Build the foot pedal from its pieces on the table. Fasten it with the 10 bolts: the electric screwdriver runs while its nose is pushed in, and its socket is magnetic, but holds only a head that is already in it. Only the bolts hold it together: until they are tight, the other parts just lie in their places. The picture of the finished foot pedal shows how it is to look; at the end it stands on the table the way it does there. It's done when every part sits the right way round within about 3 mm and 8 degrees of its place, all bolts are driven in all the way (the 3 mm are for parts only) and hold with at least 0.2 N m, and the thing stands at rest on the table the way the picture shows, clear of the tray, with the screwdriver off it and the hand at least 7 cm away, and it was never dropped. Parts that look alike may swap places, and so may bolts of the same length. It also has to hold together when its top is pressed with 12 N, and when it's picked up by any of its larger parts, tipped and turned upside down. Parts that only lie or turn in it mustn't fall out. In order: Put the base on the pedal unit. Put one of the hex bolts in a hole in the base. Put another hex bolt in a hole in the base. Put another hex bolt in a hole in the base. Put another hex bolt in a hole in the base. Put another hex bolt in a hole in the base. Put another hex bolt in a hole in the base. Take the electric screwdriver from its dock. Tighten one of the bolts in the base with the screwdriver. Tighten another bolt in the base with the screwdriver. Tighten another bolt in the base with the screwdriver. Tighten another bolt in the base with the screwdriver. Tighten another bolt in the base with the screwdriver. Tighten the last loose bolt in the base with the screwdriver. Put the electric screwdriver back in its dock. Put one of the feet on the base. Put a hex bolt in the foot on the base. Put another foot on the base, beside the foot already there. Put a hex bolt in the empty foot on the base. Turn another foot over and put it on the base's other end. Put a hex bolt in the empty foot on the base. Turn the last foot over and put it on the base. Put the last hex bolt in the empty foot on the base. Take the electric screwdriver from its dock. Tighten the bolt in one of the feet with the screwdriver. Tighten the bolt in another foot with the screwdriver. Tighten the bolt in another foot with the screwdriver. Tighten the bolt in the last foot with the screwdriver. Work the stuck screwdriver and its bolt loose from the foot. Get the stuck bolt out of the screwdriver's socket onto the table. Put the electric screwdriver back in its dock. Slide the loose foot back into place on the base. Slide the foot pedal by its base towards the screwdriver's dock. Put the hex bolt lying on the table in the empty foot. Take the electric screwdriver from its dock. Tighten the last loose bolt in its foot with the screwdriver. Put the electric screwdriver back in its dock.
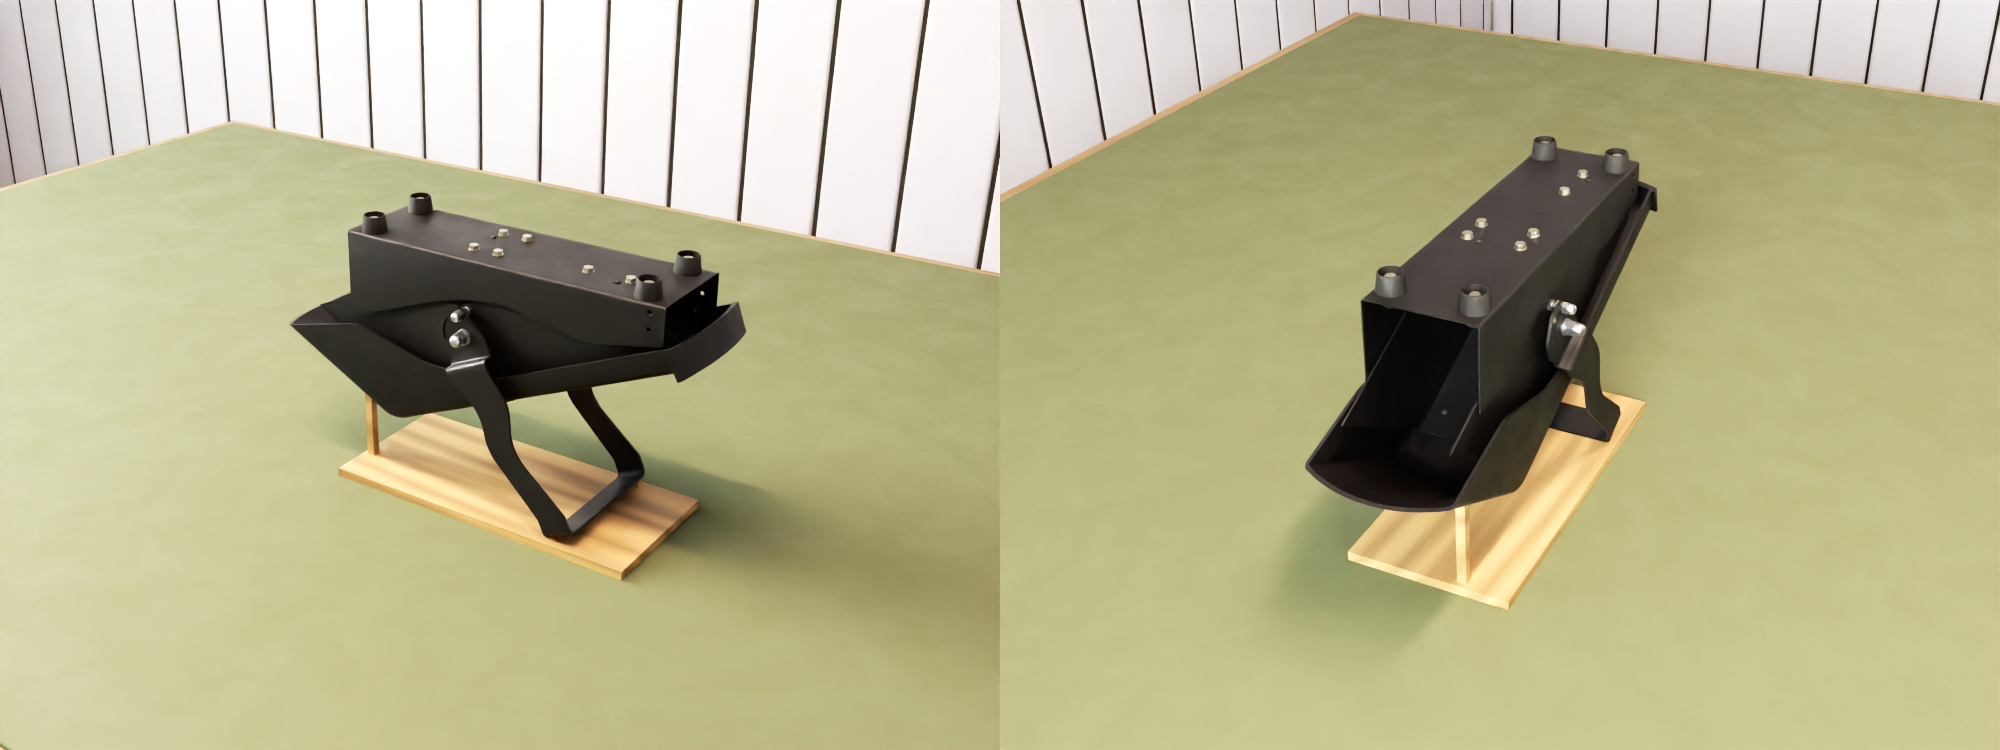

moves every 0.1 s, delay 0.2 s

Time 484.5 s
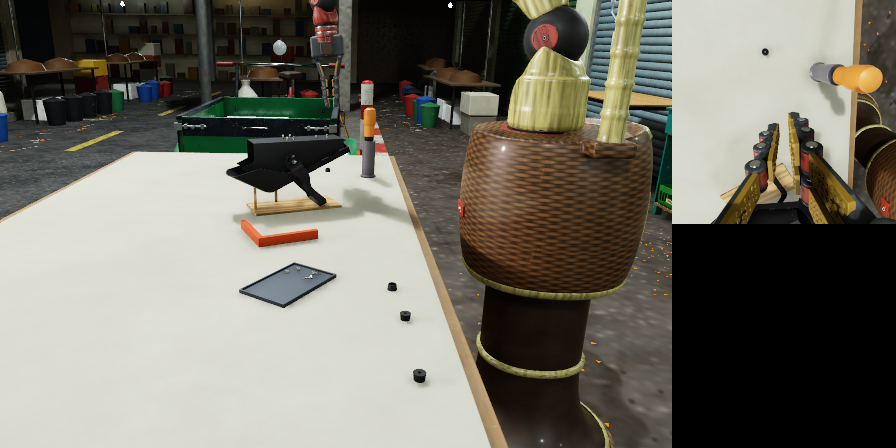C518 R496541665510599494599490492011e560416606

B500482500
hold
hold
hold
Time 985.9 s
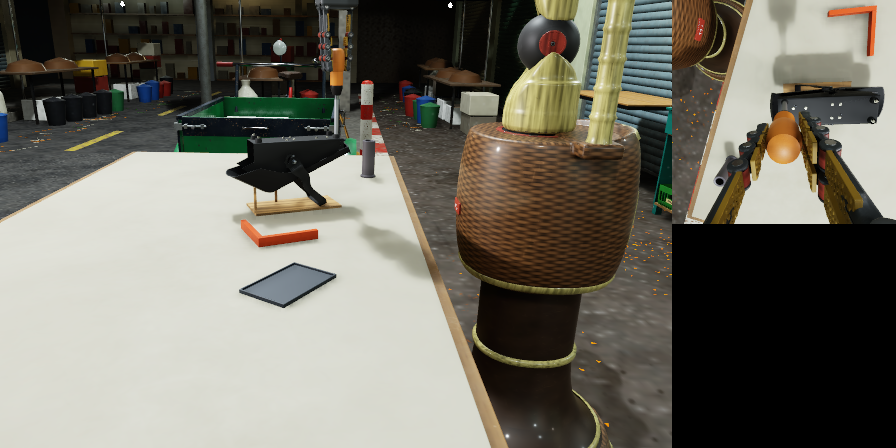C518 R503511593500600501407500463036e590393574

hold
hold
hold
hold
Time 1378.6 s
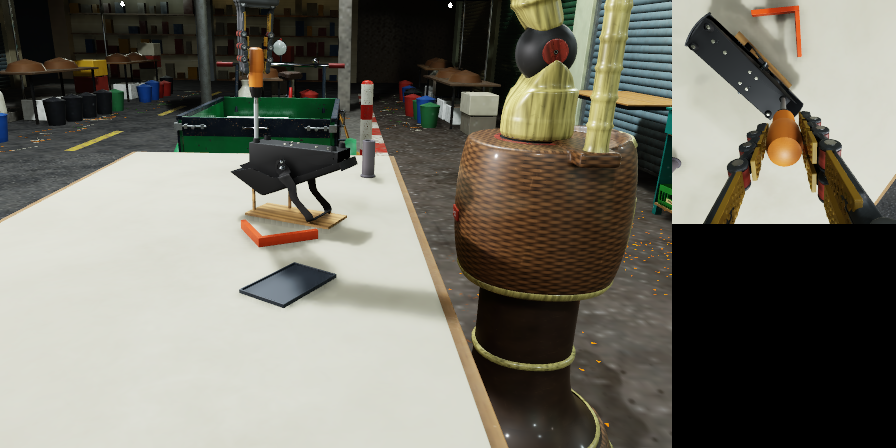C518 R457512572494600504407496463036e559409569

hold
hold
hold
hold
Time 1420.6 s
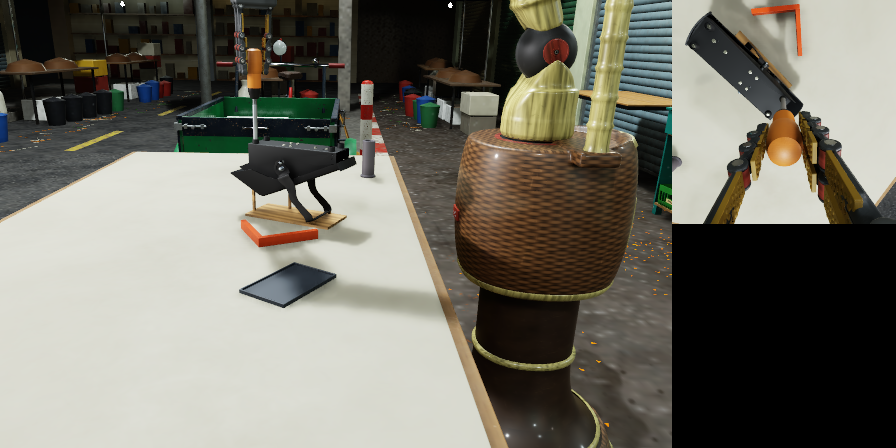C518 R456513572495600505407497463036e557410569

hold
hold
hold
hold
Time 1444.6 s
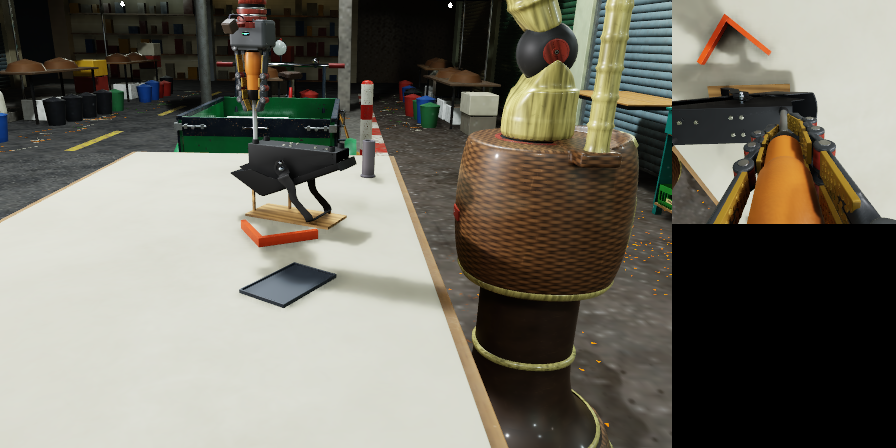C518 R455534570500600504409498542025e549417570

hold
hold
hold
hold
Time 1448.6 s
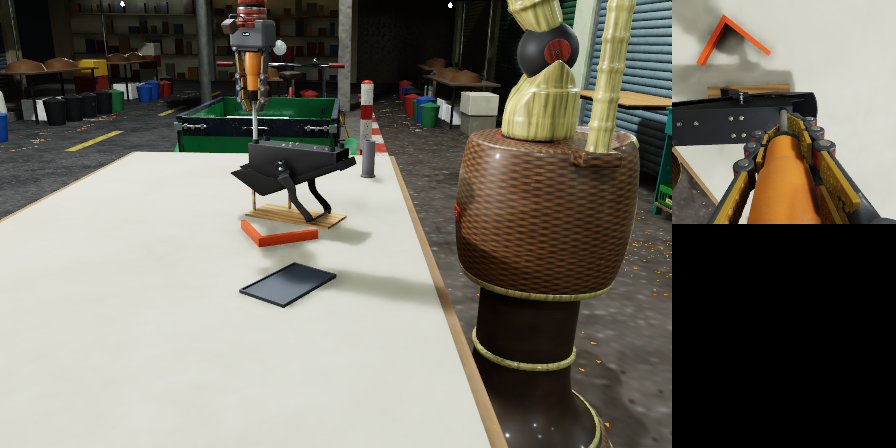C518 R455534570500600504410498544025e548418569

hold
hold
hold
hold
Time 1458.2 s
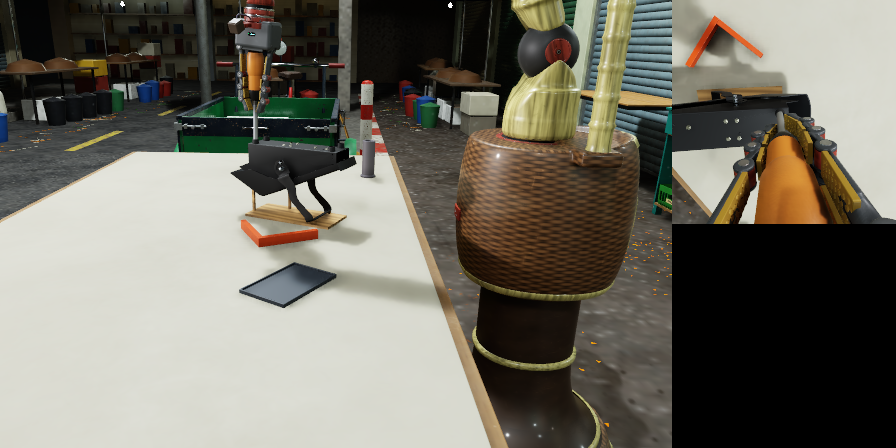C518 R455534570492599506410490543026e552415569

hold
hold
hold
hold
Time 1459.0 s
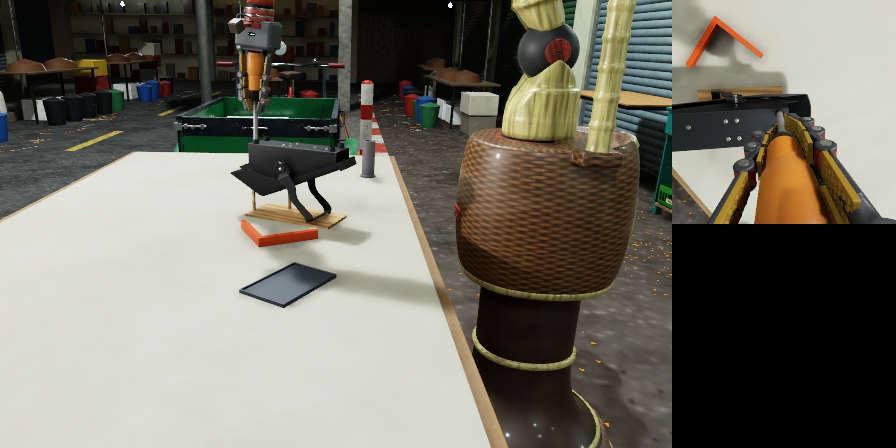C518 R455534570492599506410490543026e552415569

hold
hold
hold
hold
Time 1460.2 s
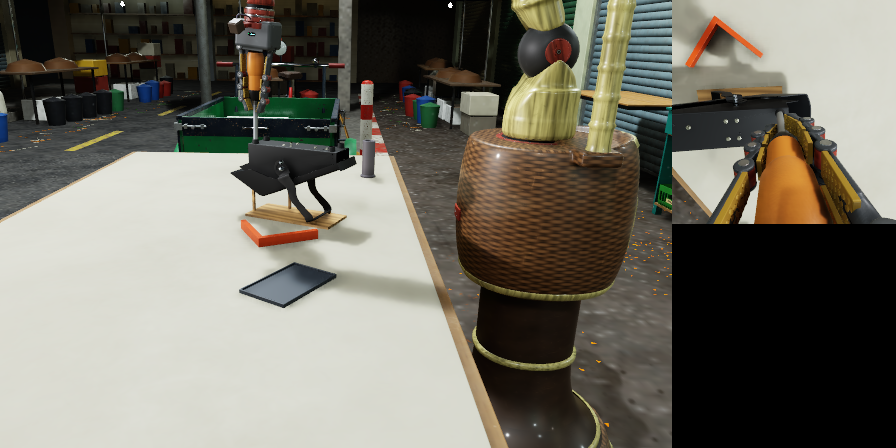C518 R455534570492599506410490543026e552415569

hold
hold
hold
hold
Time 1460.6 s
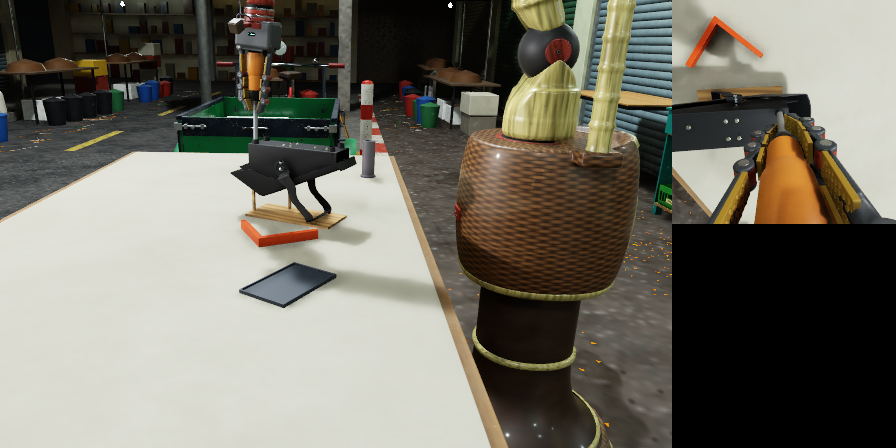C518 R455534570492599506410490543026e552415569

hold
hold
hold
hold
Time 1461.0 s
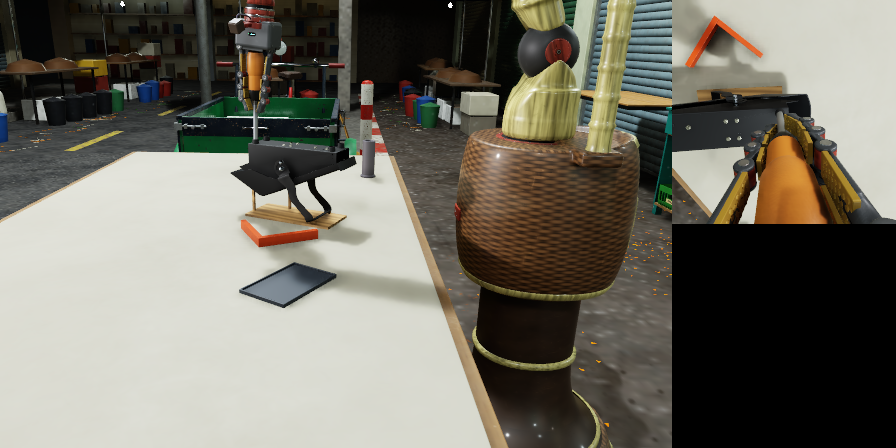C518 R455534570491599506410490543026e552415569

R509529502506501507500
R510529502506501509500
R510530502507501510500
R511530502507501510500
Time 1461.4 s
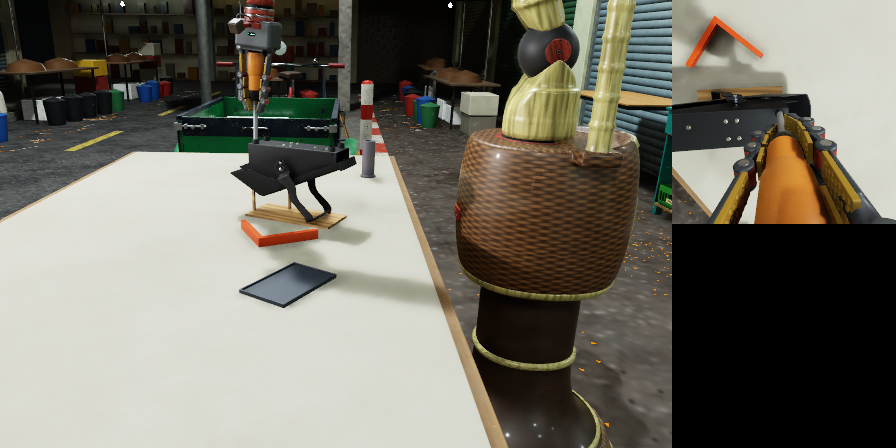C518 R455534570491599506410490543026e552415569

hold
hold
hold
R514530504508501506500
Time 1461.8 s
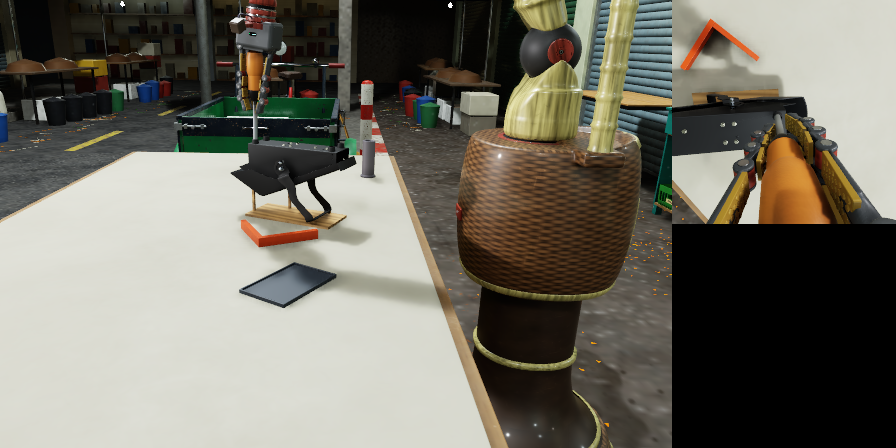C518 R455534569487599506411486543027e554414568

hold
hold
hold
hold
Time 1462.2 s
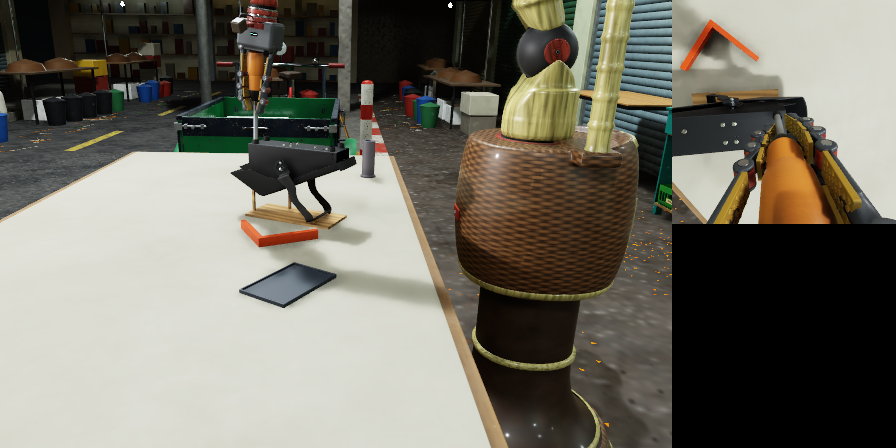C518 R455534569487599506411486543027e555414568

hold
hold
hold
hold
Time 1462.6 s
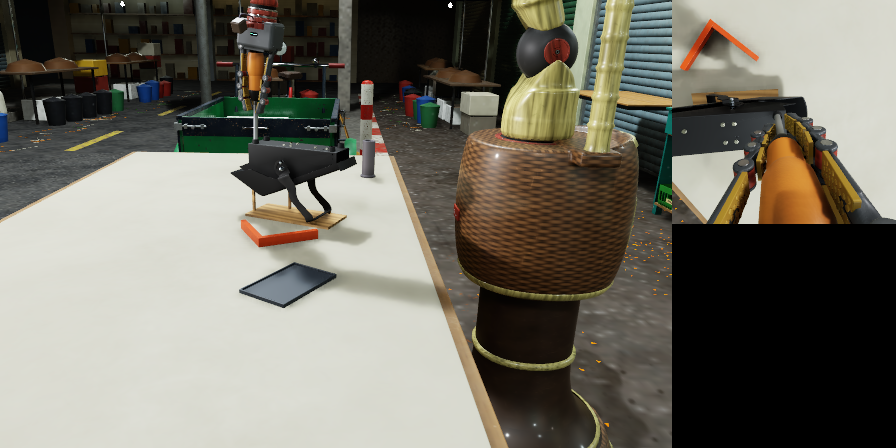C518 R455534569487599506411486543027e555413568

hold
hold
hold
hold
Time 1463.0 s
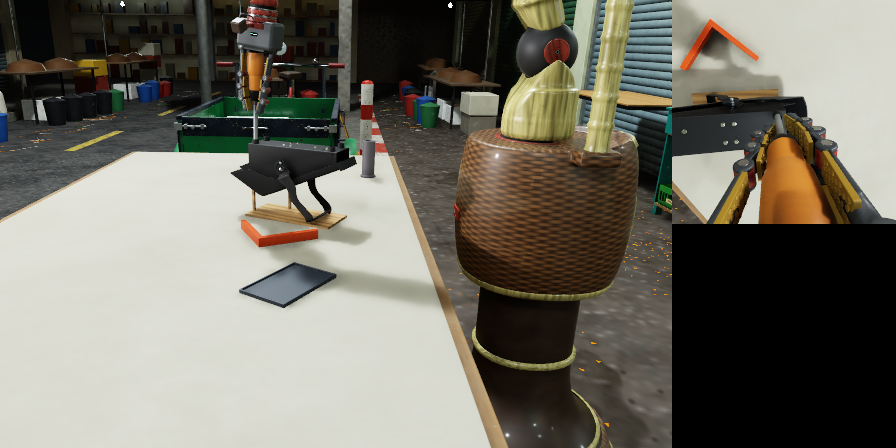C518 R455534569487599507411485543027e555413568

R513530504508501507500
R512530505508501508500
R512530505509502509500
R511530505509502510500
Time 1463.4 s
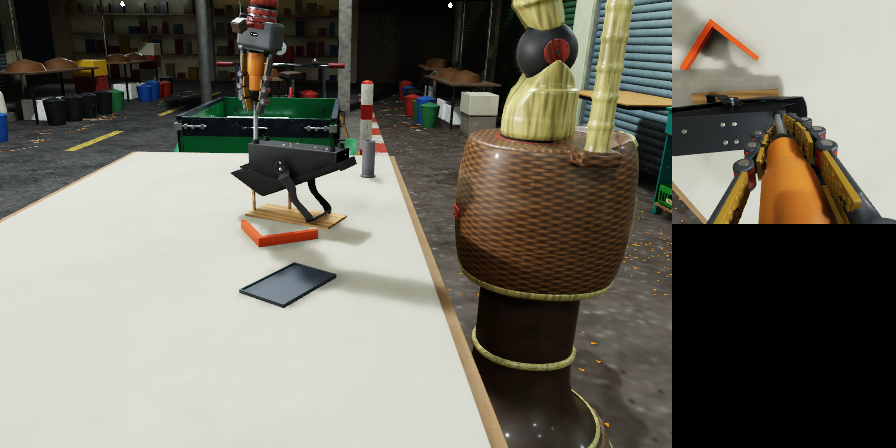C518 R455534569487599507411485542027e555413568

hold
R515531508
hold
hold
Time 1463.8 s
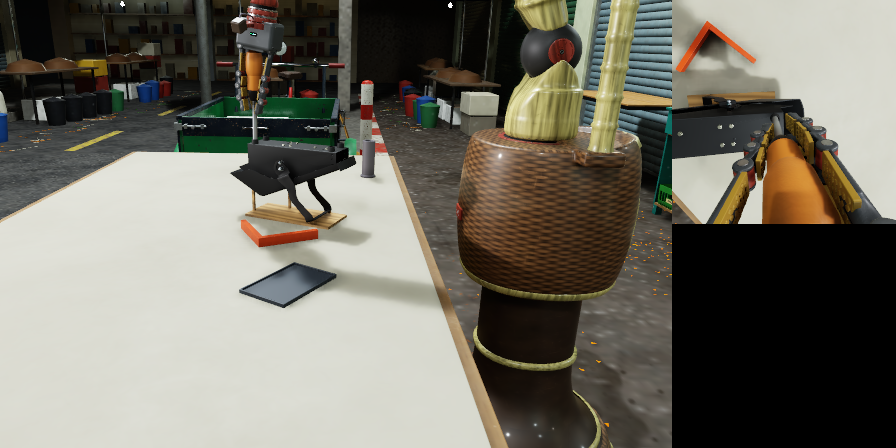C518 R454534568484598507411483542028e553415568

hold
hold
hold
hold
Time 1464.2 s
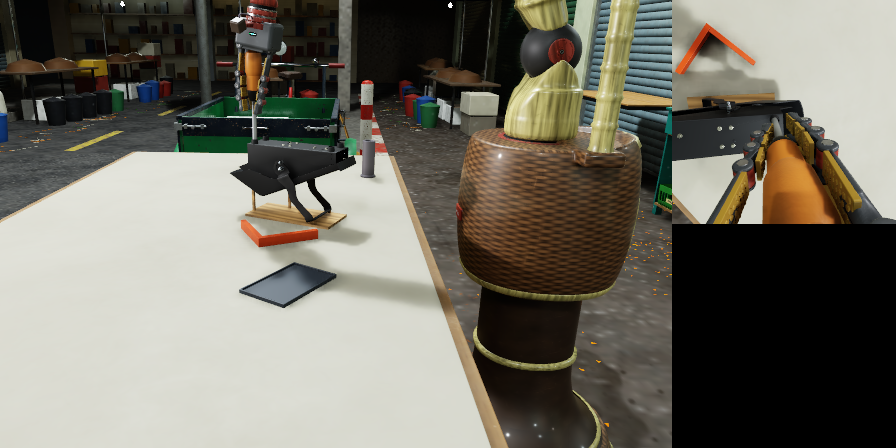C518 R454534568484598507411483542028e554414568

hold
hold
hold
hold
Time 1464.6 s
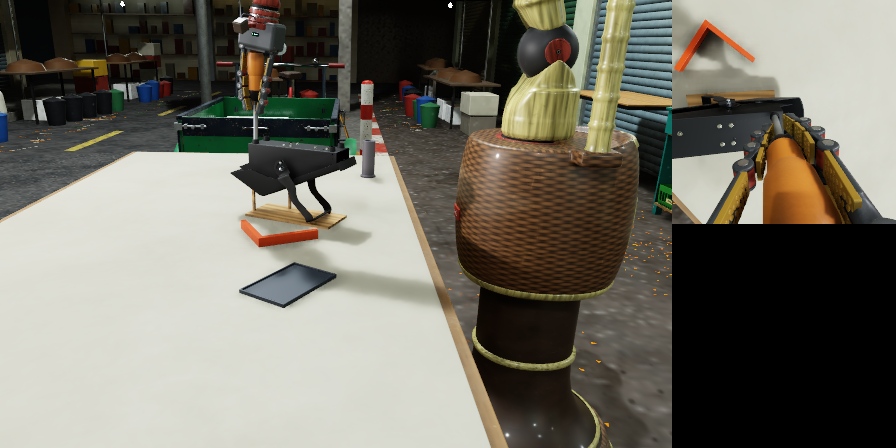C518 R454534569484598507411482542028e555413568

hold
hold
hold
R514531504509502508500
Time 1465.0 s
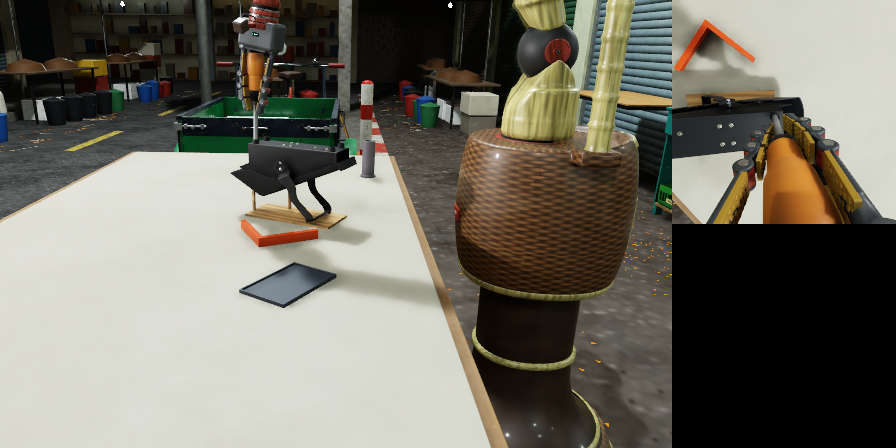C518 R454534569484598507411482542028e556413568

R515532504509502509500
R515532504510501509500
R516532501510500510500
hold
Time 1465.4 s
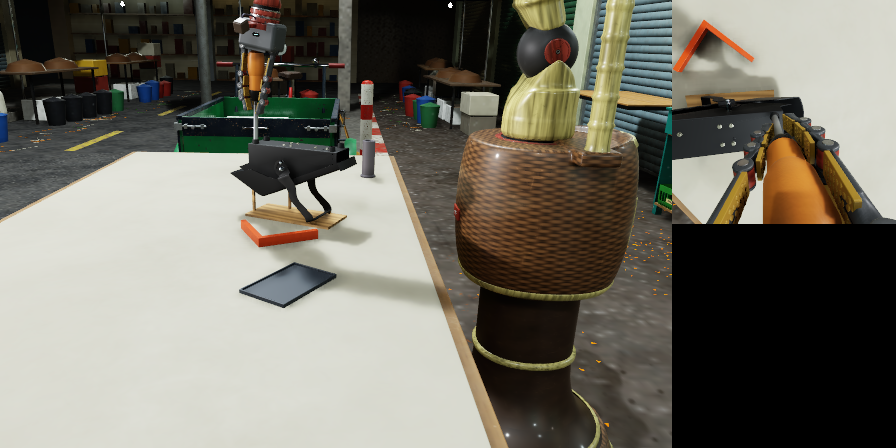C518 R455534570483598508412481544028e556413568

hold
hold
hold
hold
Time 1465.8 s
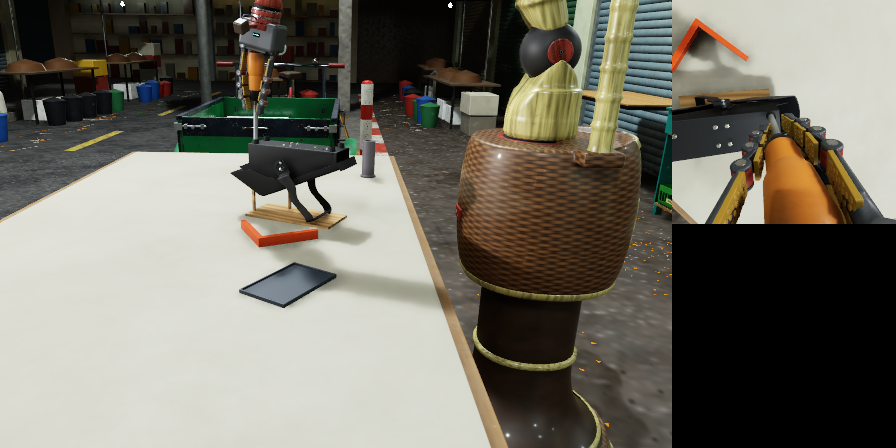C518 R454534570481598510413478544032e555413568

hold
hold
hold
hold
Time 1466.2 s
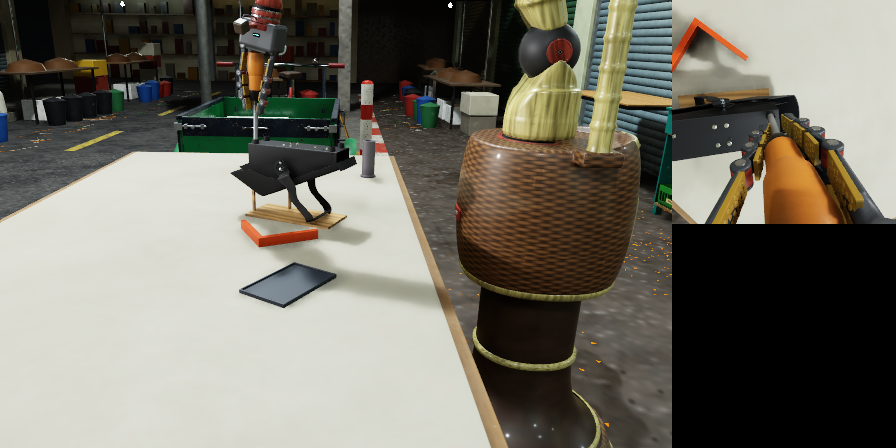C518 R454534570481598510413478544032e556413568

hold
hold
hold
hold
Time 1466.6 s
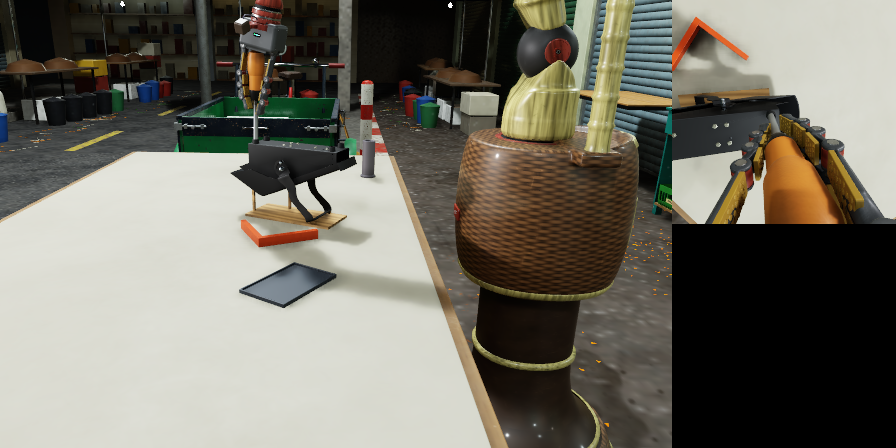C518 R454534570481598510413478543031e557412568

hold
R519533499508499508500
R520533497508499509500
R521534494508498510500
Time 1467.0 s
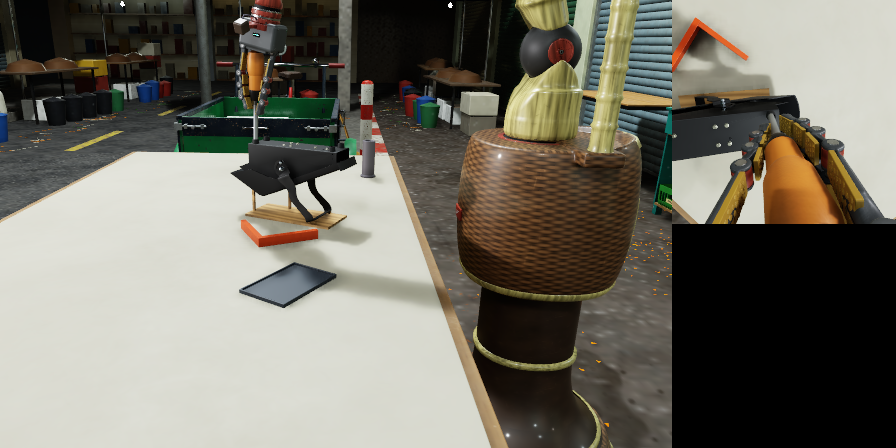C518 R454534570481598511413478544032e555413568

R523534492508497510500
R524534489
R524535489507496508500
hold
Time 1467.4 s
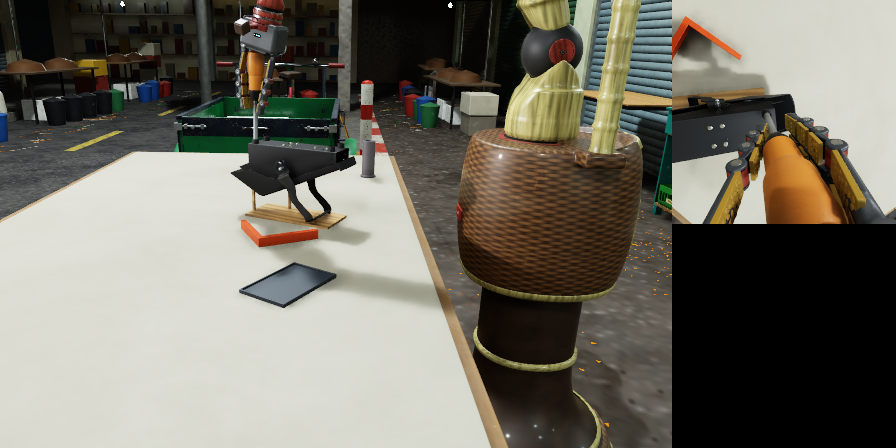C518 R453534571478597513415474545038e556412568

hold
hold
hold
R523535484
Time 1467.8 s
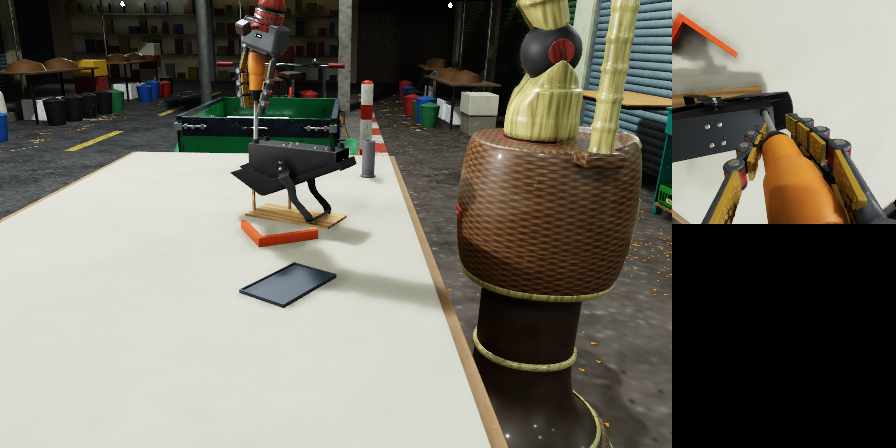C518 R453534572477596515416472546041e557412568

hold
hold
hold
hold
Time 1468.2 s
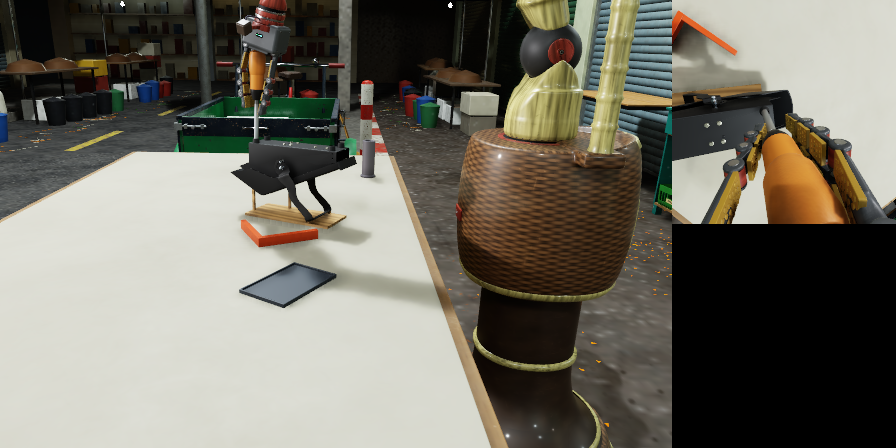C518 R454534573477596515416472546041e557412568

R498499498501500500500 B500500500
hold
R497500497503499506500
hold
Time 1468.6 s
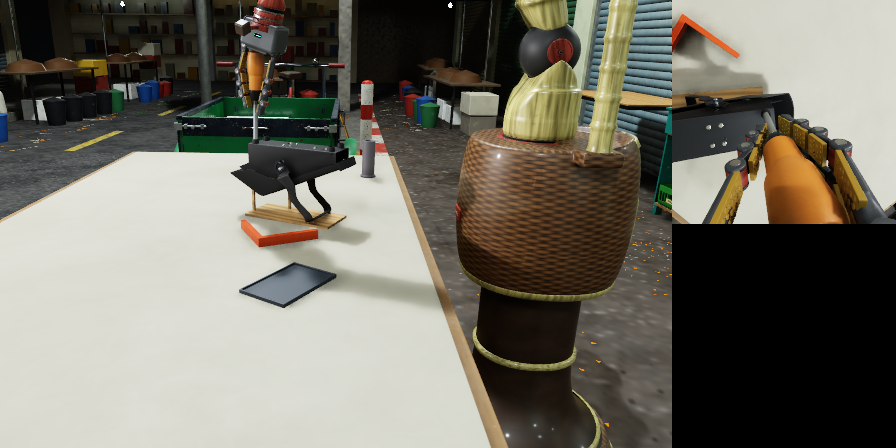C518 R453534571482598512414478546035e555413568

hold
R504502504
hold
hold
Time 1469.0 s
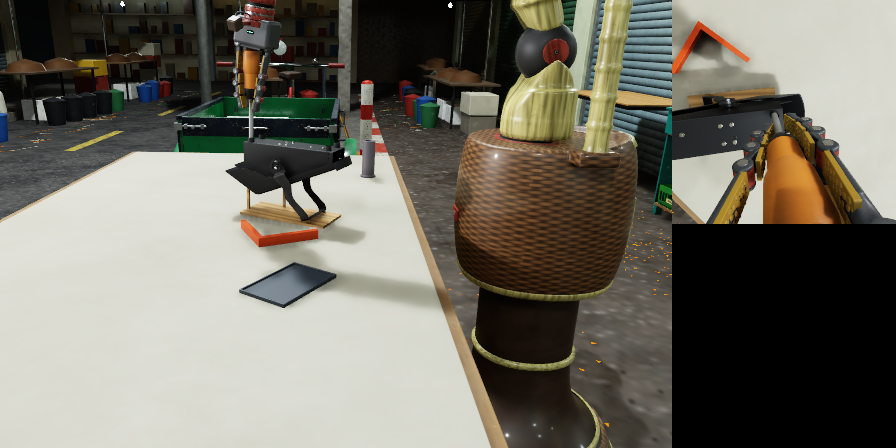C518 R452533570484598510412481545028e555413568

hold
hold
hold
hold
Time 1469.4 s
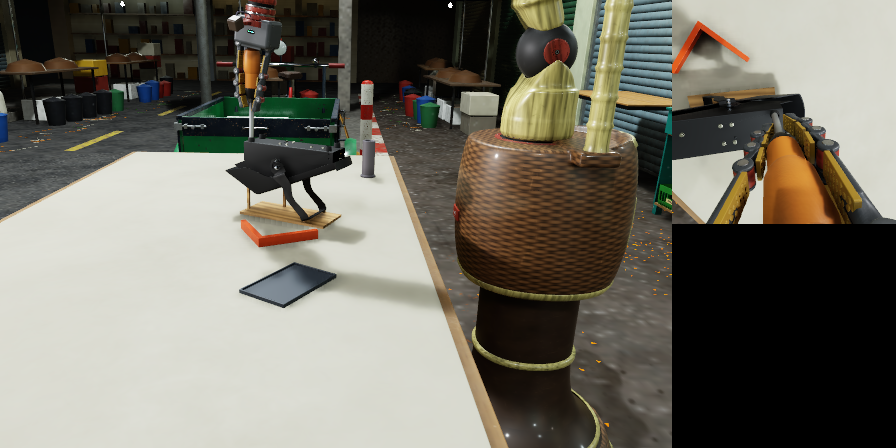C518 R452533570484598510413481545028e555413568

hold
hold
hold
hold
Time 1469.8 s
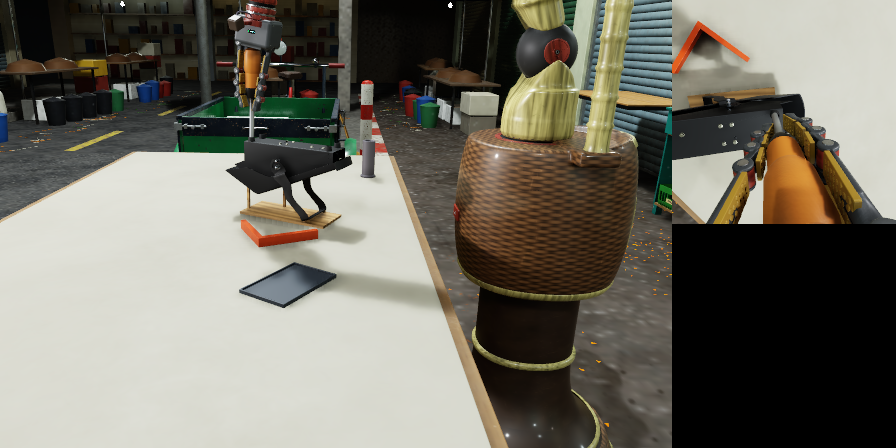C518 R453533570484598510413481545028e556413568

hold
hold
hold
hold
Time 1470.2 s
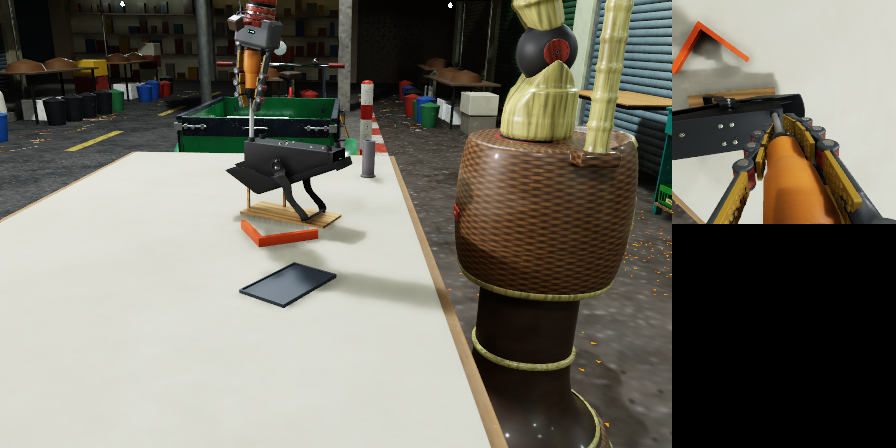C518 R453533570484598510413481545028e556413568

hold
hold
hold
hold
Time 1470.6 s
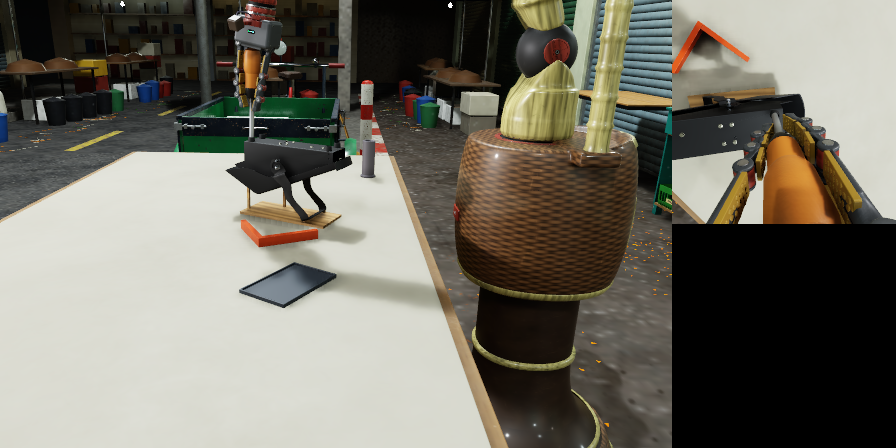C518 R452533570484598510413481545028e556413568

hold
hold
hold
hold
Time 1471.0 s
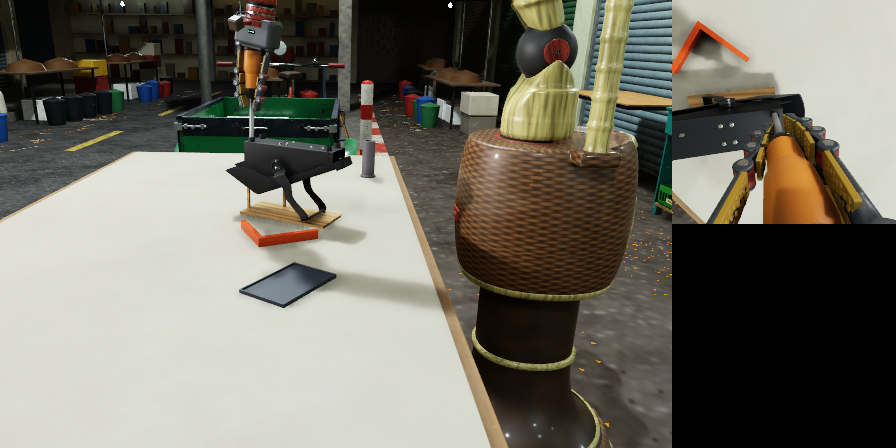C518 R453533570484598510413481545028e556413568

hold
hold
hold
hold
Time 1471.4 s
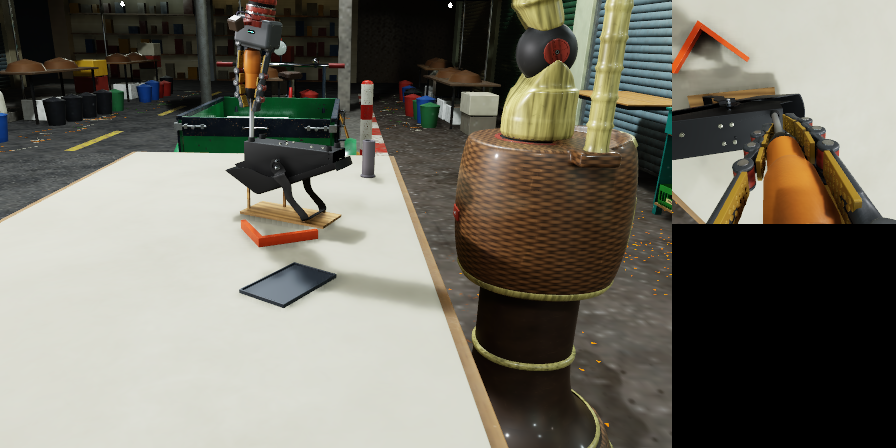C518 R453533570484598510413481545028e556413568

hold
hold
hold
hold
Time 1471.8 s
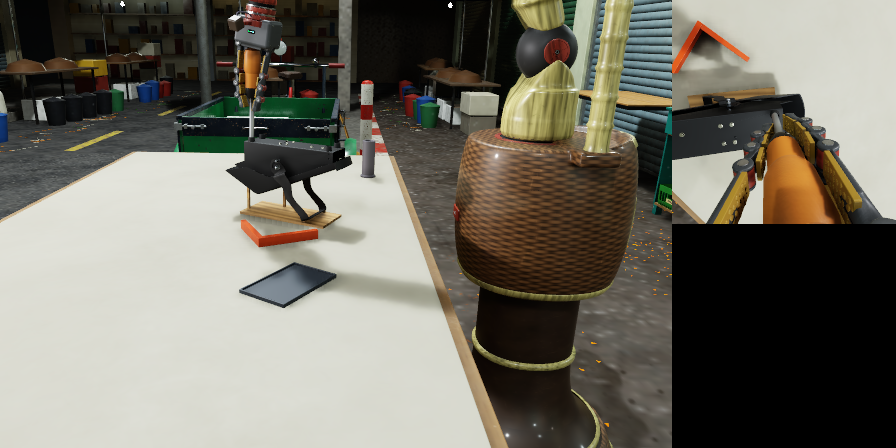C518 R453533570484598510413481545028e556413568

hold
hold
hold
hold
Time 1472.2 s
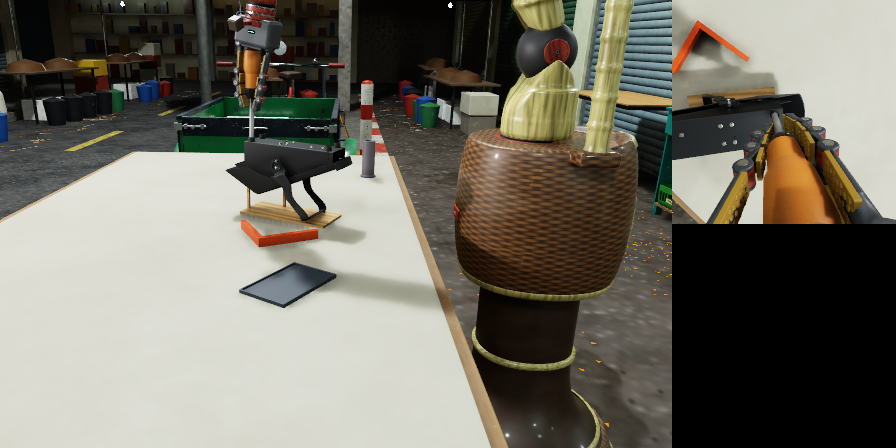C518 R453533570484598510413481545028e556413568

hold
hold
hold
hold
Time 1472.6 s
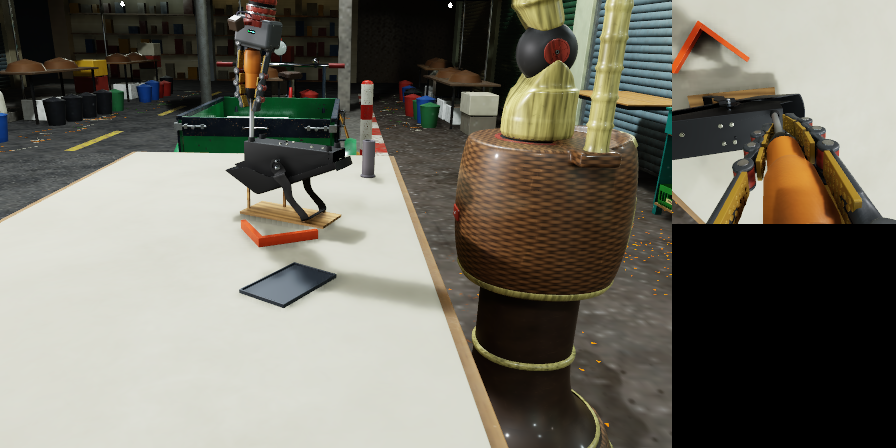C518 R453533570484598510413481545028e555413568

hold
hold
hold
hold
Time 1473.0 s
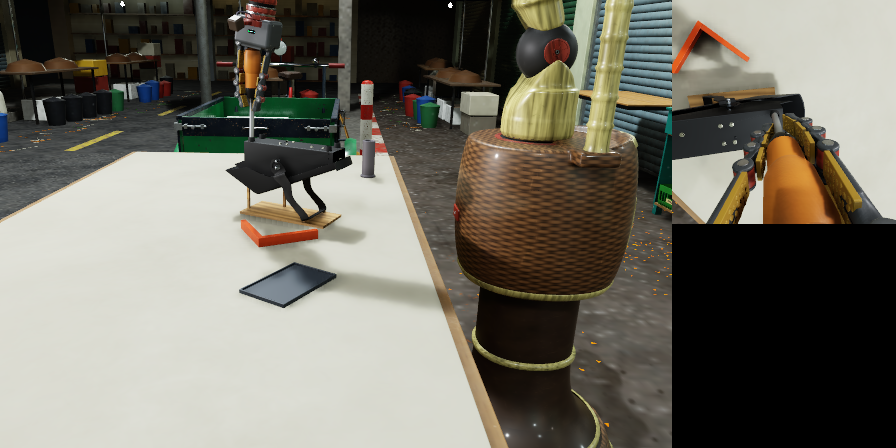C518 R453533570484598510413481545028e556413568

hold
hold
hold
hold
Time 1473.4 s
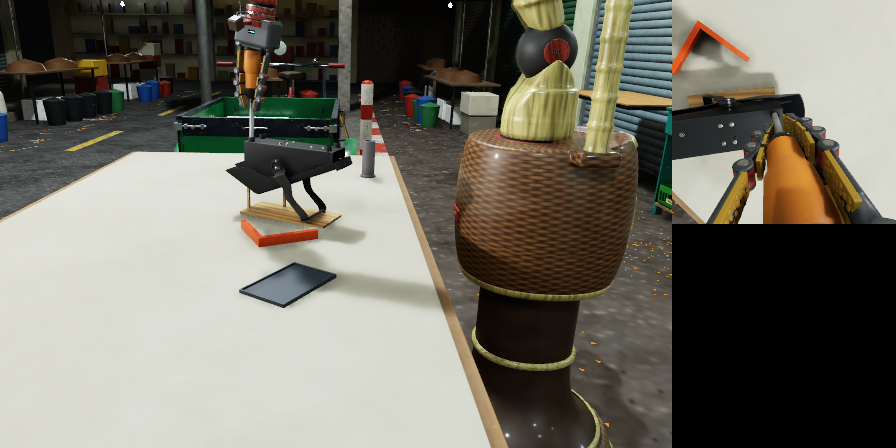C518 R453533570484598510413481545028e556413568

hold
hold
hold
hold
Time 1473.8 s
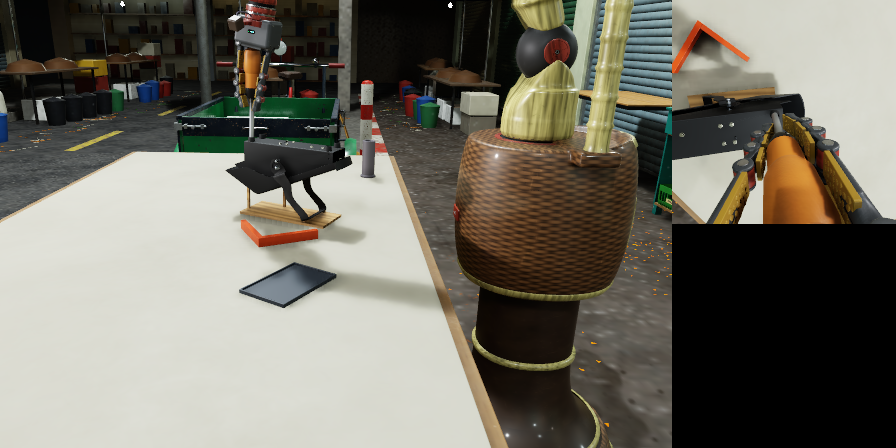C518 R453533570484598510413481545028e556413568

hold
hold
hold
hold
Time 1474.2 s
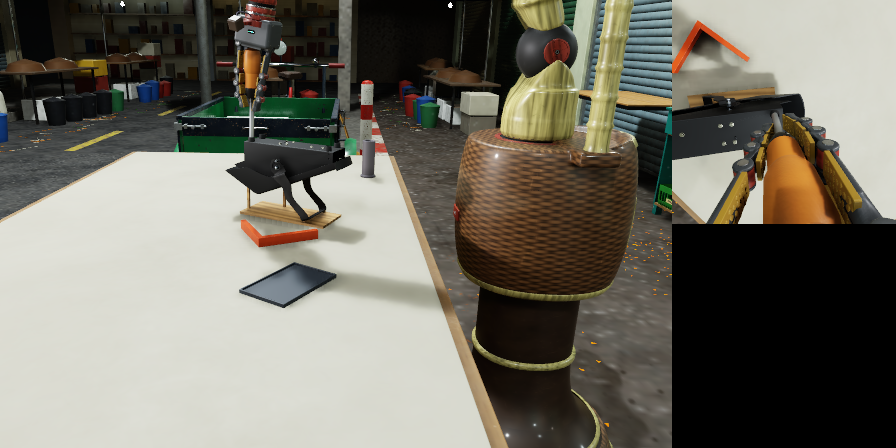C518 R453533570484598510413481545028e555413568

hold
hold
hold
hold
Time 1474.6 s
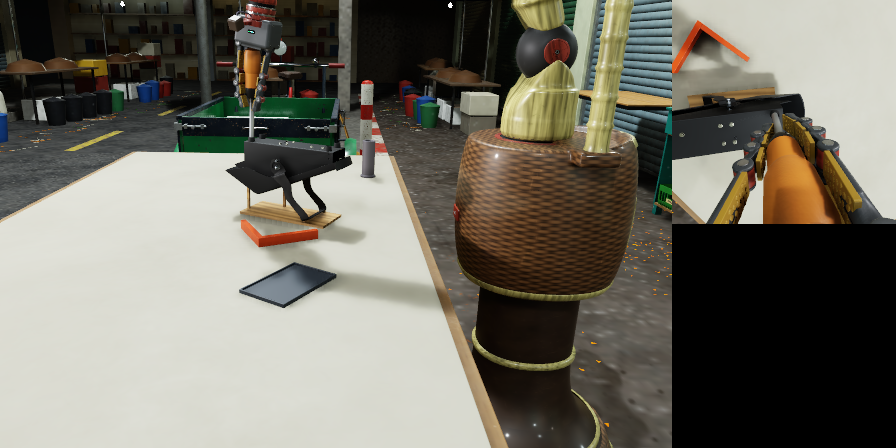C518 R453533570484598510413481545028e556413568

hold
hold
hold
hold
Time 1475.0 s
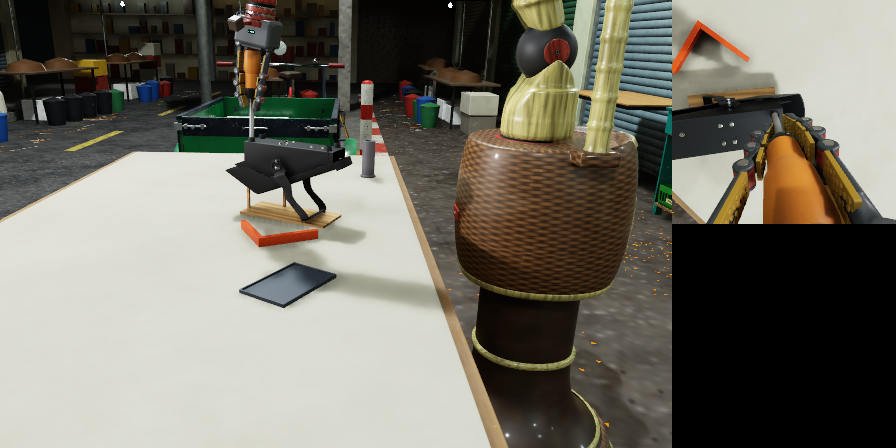C518 R453533570484598510413481545028e555413568

hold
hold
hold
hold
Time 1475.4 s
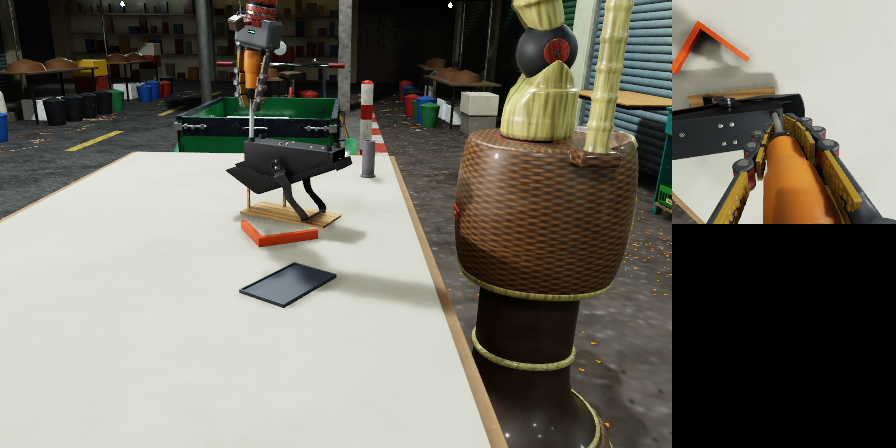C518 R453533570484598510413481545028e556413568

hold
hold
hold
hold
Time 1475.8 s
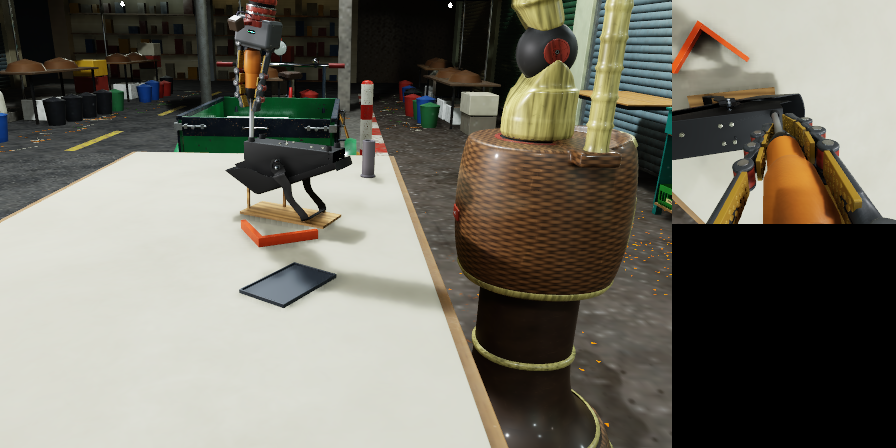C518 R453533570484598510413481545028e556413568

hold
hold
hold
hold
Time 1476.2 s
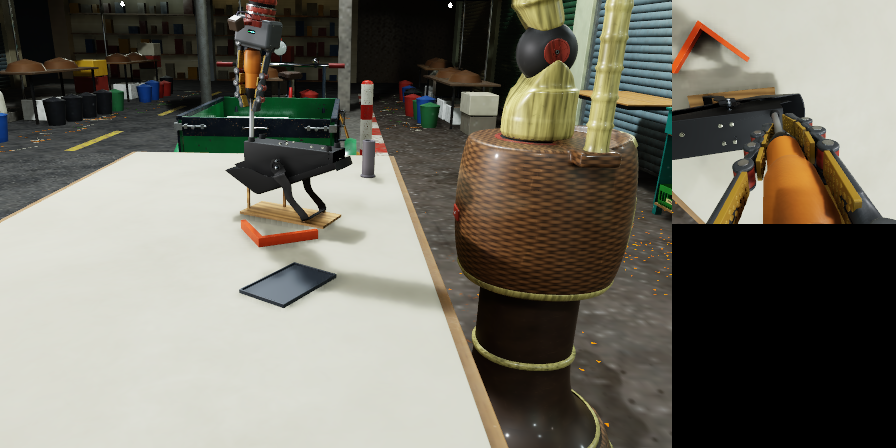C518 R453533570484598510413481545028e555413568

hold
hold
hold
hold
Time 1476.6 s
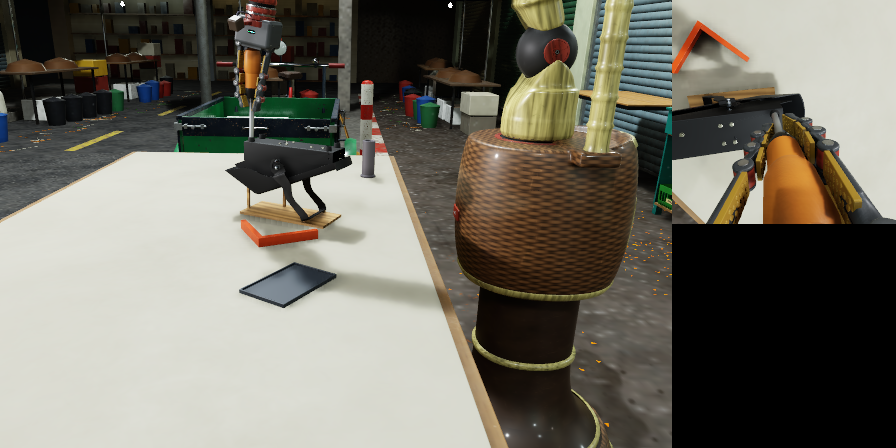C518 R453533570484598510413481545028e556413568

hold
hold
hold
hold
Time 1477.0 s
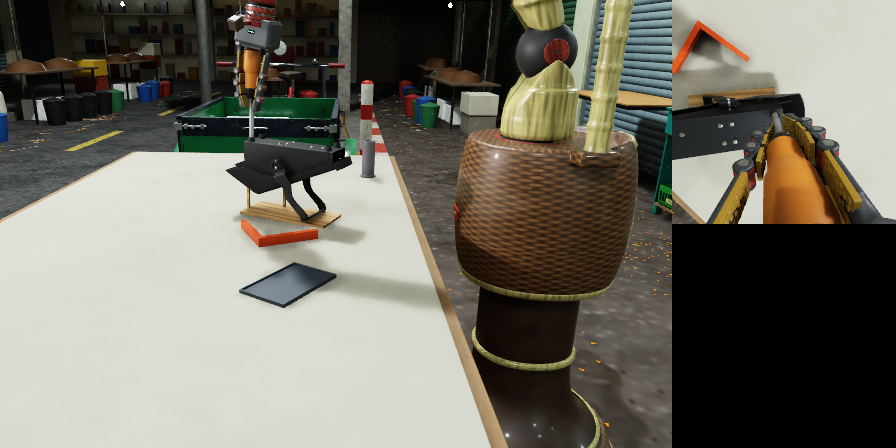C518 R453533570484598510413481545028e555413568

hold
hold
hold
hold
